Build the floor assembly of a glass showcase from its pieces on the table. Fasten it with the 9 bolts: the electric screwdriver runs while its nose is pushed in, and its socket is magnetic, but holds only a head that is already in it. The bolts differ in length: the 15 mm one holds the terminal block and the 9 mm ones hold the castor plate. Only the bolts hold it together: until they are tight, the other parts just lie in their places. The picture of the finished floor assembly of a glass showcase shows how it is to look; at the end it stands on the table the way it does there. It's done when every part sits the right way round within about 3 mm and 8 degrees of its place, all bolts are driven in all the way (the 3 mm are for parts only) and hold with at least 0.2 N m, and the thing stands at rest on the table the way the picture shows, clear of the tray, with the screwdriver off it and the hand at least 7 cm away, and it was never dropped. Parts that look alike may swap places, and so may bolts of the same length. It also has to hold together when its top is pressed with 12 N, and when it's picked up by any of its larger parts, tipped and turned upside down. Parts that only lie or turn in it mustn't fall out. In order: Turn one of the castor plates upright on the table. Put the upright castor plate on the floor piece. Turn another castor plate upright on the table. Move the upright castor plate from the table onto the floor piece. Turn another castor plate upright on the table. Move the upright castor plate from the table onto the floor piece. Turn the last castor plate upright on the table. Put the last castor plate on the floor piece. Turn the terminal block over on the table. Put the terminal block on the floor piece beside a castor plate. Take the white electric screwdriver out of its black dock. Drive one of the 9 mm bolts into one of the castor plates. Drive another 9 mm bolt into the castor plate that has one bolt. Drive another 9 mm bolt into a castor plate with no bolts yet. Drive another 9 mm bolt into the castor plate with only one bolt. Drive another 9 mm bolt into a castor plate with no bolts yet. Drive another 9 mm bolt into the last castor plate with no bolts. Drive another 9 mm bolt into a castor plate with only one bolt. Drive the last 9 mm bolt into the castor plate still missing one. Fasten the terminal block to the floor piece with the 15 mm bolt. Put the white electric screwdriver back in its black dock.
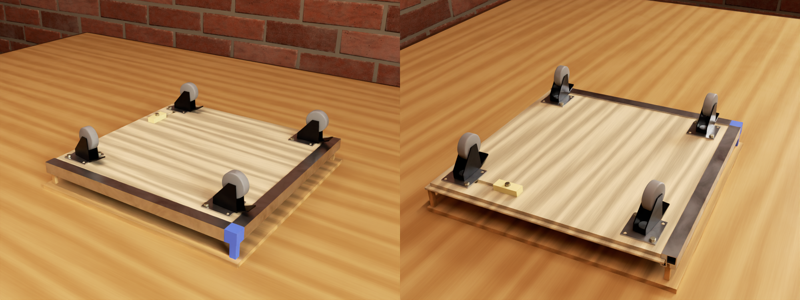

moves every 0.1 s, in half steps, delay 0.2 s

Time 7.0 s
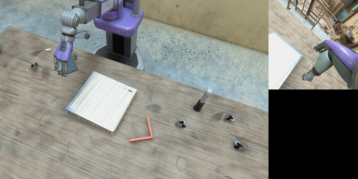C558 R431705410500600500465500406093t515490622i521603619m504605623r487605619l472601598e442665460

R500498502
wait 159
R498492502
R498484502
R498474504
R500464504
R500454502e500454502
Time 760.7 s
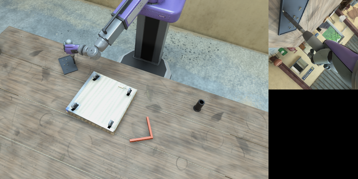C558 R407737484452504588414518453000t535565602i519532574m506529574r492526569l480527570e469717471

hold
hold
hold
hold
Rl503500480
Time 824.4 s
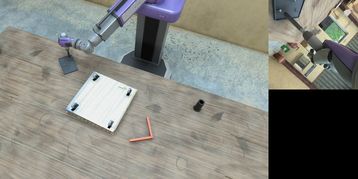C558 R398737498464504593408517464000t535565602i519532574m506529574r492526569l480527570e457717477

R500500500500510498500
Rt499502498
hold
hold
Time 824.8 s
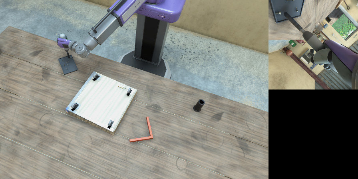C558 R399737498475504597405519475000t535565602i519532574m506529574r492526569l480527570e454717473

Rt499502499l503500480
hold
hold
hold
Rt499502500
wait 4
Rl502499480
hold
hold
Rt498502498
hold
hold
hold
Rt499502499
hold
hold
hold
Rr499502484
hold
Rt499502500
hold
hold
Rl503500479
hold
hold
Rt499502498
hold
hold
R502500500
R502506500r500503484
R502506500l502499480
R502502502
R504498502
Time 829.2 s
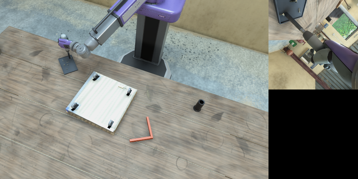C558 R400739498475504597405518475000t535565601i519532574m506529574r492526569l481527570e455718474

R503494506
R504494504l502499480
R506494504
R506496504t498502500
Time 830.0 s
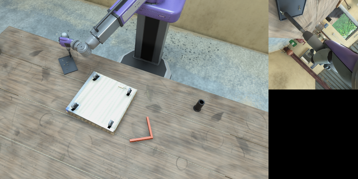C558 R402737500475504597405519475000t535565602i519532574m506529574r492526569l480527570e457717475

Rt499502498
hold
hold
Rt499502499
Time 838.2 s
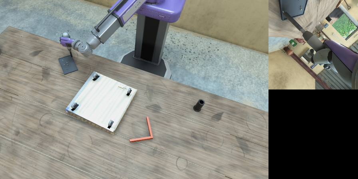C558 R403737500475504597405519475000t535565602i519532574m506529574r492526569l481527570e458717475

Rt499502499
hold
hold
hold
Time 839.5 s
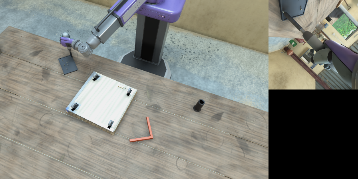C558 R403737500475504597405519475000t535565602i519532574m506529574r491526569l480527570e458717476

hold
hold
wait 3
Rr500503484l502499480
hold
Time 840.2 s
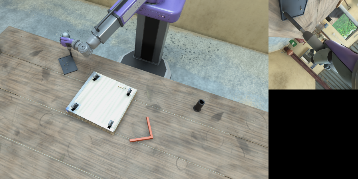C558 R403737500475504597405519475000t535565602i519532574m506529574r491526569l480527570e458717476

hold
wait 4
Rl503500480
hold
hold
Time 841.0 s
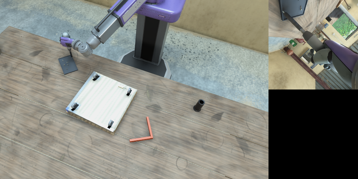C558 R403737500475504597405519475000t535565602i519532574m506529574r492526569l480527570e458717476

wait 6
Rl502499480
R502500502498506500500
R506500502498512500500t499503499
R508500503500516500500
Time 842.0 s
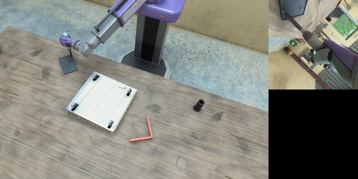C558 R403737500476504597405519475000t535565602i519532574m506529574r492526569l480527570e457717475

R508498503500518500500
R506496502498516500500
R506496502498514500500
R500496502498502500500t499502498
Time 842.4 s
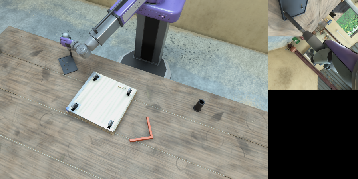C558 R405738501487504599403519487000t535565602i519532575m506529574r492526569l480527570e454717472

R494496499500488500500
R492496499500478500500l503500480
R492498497498476500500
R492498499498476500500r499502484
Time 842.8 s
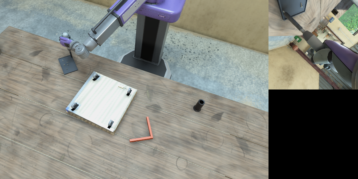C558 R404737501485504599403519485000t535566601i519532574m506529574r492526569l480527570e455717473

R492498499498476500500
R492498499498476500500
R492498499498476500500
R494498501498484500500l502499480
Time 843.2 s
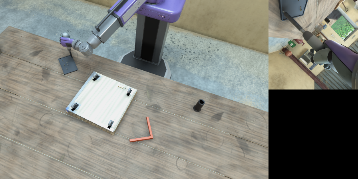C558 R402737500468504595407519468000t535566601i519532574m506529574r492526569l481527570e460717479

R498496502
Rt499502500
hold
hold
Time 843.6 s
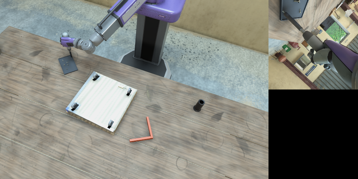C558 R400737499459504591410518459000t535566601i519532574m506529574r491526569l480527570e461717481

hold
hold
hold
Rt498502498
hold
Rr500503484l503500480
hold
Rt499502499
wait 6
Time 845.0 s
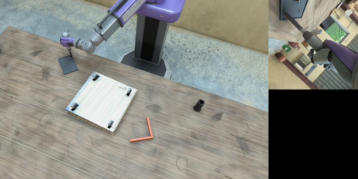C558 R400737499459504591410518459000t535565601i519532574m506529574r492526569l481527570e461717481

Rl502499480
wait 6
Rr499502484
hold
hold
hold
hold
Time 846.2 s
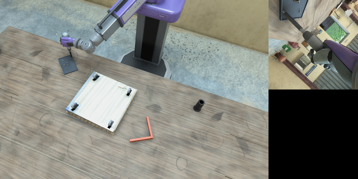C558 R400737499459504591410518459000t535565601i519532574m506529574r491526569l480527570e461717481

hold
Rl503500480
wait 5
R502498502r500503484
R504498500
Rl502499480
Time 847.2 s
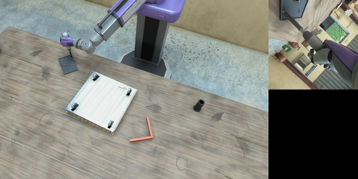C558 R400737500459504591410518459000t535565601i519532574m506529574r492526569l481527570e461717482

R500494500
R498490502
R502488504498506500500
R508490505498516500500
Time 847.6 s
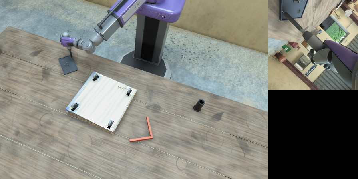C558 R400736499459504591410518459000t535565601i519532574m506529574r492526569l480527570e462716481

R510494505500524498500
R510496505500528498500
R508496503500524500500
hold
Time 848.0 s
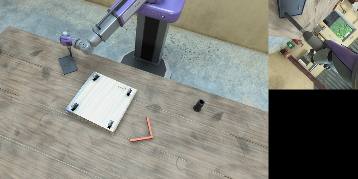C558 R403735501474504596405519474000t535565601i519532574m506529574r492526569l480527570e458715476

hold
Rl503500480
R500496502498500500500r499502484
hold
hold
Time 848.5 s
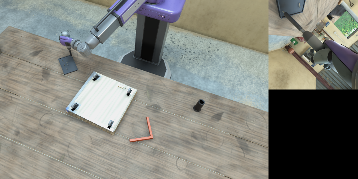C558 R403735501479504598404519479000t535565601i519532574m506529574r492526569l481527570e456715475

R502498500
hold
Rl502499480
hold
hold
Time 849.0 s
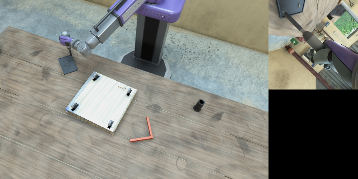C558 R403735500479504598404519478000t535565601i519532574m506529574r491526569l480527570e456715475

Rt499503499
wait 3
Rr500503484
hold
hold
Rl503500480
Rt499502498
hold
hold
Rt499502499
hold
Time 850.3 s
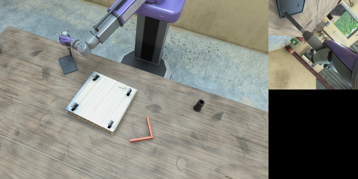C558 R403735500479504598404519478000t535566601i519532574m506529574r492526569l481527570e456715475

hold
Rl502499480
hold
R502490500r499502484
R506480499
R519468490498496500500t499502500
R534458479496492502500
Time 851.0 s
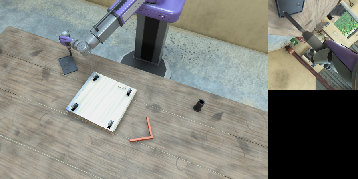C558 R404733500479504598404519478000t536566601i519532574m506529574r492526569l480527570e457714474

R551452466496488504500
R562452459496486504500
R568456454496484502500
R571456448496484502500t498502498
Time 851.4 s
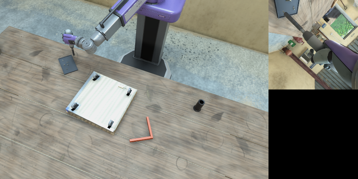C558 R413724493471506595406516470000t536565603i519532575m506529574r491526569l480527570e469706472

R573458446496484502500
R575460444498482500500
R575466446498482500500
R575470444496482500500
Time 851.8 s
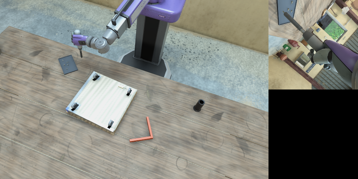C558 R428716481458507591411515457000t535565602i519532574m506529574r491526569l480527570e486698469

R573472444496482500500
R571474444498482500500r500503484
R571480444498482500500t499502499l503500480
R571486444498482500500
